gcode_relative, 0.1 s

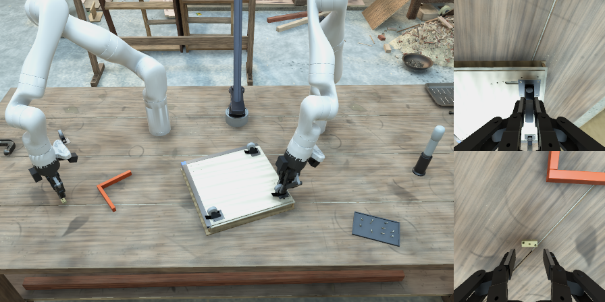R 447 -626 824, 0 0 -100, 77 64 0, 45. L 472 137 861, 8 -25 -96, 94 33 -1, 14. Camera 1311 -56 1812, -73 1 -69, 1 100 0

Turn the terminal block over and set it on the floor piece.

T1 G91 G1 X0.1 Y0.1 Z0.0
T2 G91 G1 X-0.8 Y-0.1 Z-1.6 A0.0 B0.0 C0.0 S0.0
